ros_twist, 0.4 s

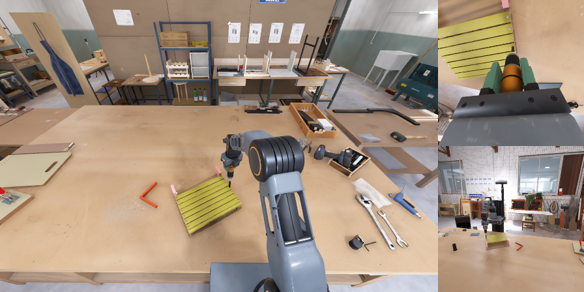R 593 116 1002, 15 8 -99, 50 -87 1, 35. Base. Camera 25 167 1620, 76 1 -65, 1 -100 0

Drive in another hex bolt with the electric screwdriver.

twist: {linear: {x: 0.000, y: -0.002, z: -0.005}, angular: {x: 0.00, y: 0.00, z: 0.00}}
gripper: {position: 0.024}
cmd_vel: {linear: {x: 0.000, y: 0.000}, angular: {z: 0.000}}
